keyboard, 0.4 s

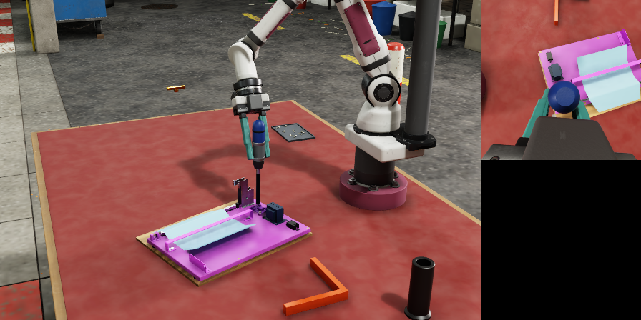R 34 536 1323, 13 88 -45, -95 -1 -31, 30. Camera 1456, -1 38 92, 100 2 0

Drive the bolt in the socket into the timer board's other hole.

> d1 f1 w1 x30
